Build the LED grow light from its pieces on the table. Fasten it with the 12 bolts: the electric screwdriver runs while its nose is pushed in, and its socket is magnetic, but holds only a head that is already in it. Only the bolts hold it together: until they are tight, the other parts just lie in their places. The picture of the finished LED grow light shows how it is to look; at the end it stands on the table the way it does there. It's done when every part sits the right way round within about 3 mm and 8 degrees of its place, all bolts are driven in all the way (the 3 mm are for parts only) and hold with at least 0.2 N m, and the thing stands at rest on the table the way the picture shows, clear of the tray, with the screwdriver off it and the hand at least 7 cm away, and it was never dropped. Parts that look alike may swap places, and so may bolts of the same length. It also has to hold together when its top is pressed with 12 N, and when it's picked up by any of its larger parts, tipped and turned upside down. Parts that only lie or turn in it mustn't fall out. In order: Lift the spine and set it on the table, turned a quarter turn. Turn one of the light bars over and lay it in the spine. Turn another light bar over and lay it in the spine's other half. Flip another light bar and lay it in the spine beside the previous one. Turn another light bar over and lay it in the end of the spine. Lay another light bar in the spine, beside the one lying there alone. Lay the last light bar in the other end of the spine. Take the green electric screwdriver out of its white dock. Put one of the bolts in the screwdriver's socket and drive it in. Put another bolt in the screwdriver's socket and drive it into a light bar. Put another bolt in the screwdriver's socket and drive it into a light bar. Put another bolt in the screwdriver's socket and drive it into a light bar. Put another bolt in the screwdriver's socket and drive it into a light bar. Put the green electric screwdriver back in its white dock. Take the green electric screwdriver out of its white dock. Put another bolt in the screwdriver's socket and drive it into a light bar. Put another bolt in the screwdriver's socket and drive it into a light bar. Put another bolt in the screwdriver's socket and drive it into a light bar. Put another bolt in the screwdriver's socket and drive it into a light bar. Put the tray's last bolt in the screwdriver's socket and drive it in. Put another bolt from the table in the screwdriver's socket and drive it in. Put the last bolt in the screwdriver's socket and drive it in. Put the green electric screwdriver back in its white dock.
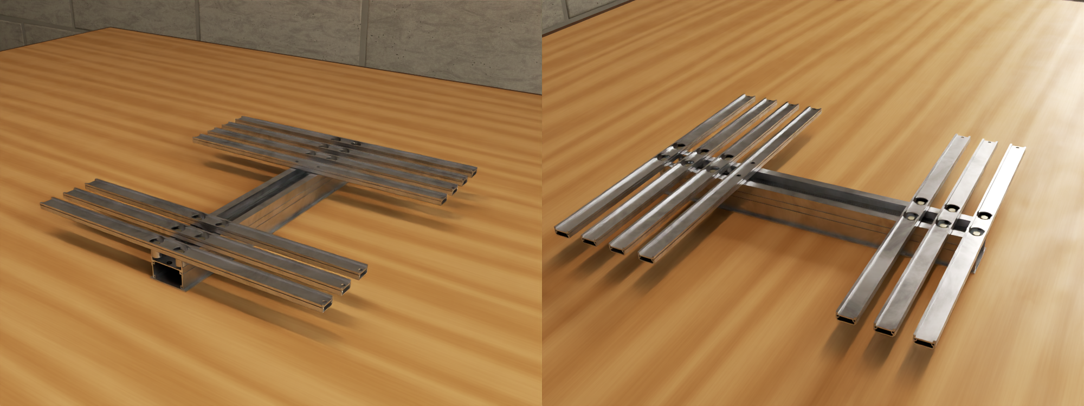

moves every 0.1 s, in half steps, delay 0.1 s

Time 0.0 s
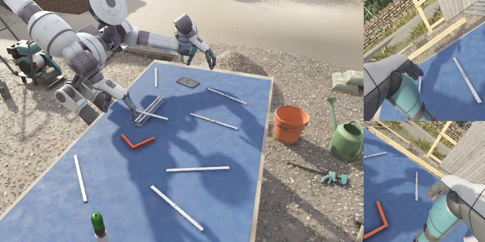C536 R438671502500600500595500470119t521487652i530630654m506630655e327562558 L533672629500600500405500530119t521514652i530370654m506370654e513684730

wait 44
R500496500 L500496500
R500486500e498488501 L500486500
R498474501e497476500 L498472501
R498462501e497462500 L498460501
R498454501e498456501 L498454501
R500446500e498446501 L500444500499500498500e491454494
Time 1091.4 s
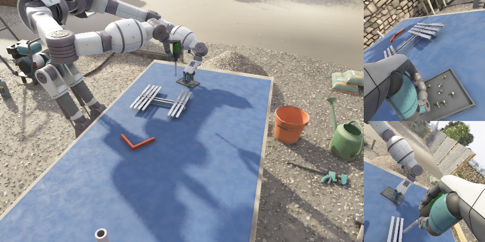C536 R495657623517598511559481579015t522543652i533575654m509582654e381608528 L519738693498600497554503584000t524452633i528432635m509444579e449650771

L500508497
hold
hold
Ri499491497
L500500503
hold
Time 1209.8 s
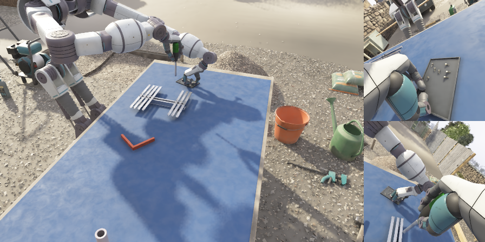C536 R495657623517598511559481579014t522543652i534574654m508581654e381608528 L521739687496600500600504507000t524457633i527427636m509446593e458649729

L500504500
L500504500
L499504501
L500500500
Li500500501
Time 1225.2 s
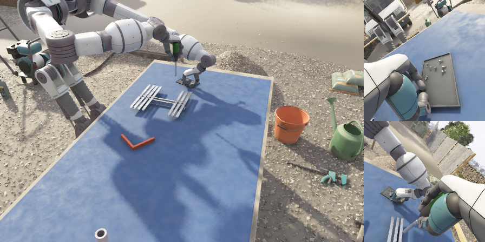C536 R495657623517598511559481579015t522543652i534574654m509582654e381608528 L521739685497600501597503476000t524456633i527427635m509446593e458649725

L499504499
hold
L500500500
hold
hold
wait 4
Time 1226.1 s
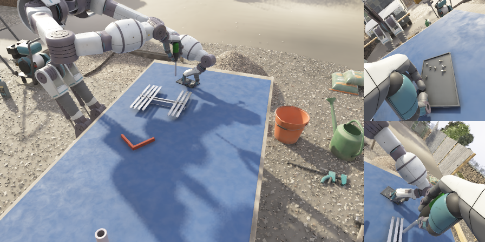C536 R495657623517598511559481579015t522543652i534574654m509582654e381608528 L521739685497600501597503476000t524456633i527427635m509446593e458649725

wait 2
Li499499501
hold
Rt502523491 L500502500t500497500i500502500
Lt500495500i500505500
hold
Lt500496500i500504500
Lt500497500i500504500
Lt500500499i500501500m500500499
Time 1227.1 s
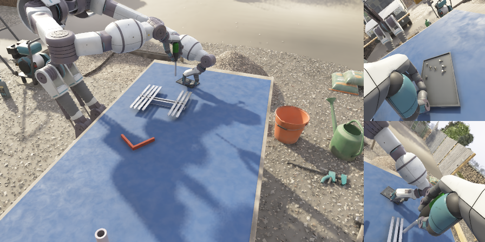C536 R495657623517598511559481579014t522543652i534574654m509582654e381608528 L520739685497600501597503476000t524450633i528434635m509446593e458649725

Lt500499499i500501499m500500497
Lm500500496
Li500501500m500500496
Lm500500497
Lm500500497
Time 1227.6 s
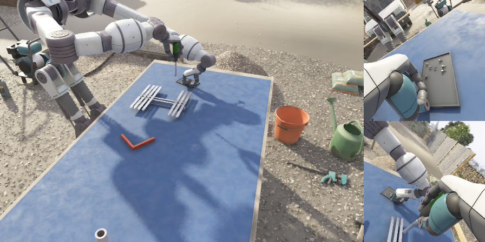C536 R495657623517598511559481579014t522543652i534574654m509582654e381608528 L521739685497600501597503476000t524450632i528434635m509446588e458649725

hold
hold
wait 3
Lt500498499i500502499
Lt501498499m500500499
hold
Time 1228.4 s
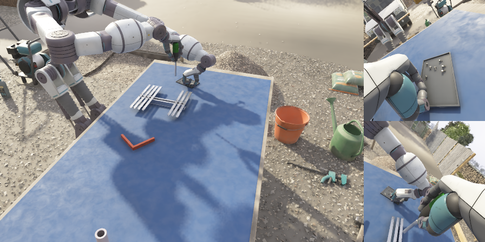C536 R495657623517598511559481579014t522543652i534574654m509582654e381608528 L521739685497600501597503476000t524450632i528434635m509446586e458649725

L500500500m500500499
L500498500
L500496500m500500499
L499494501
L499492501
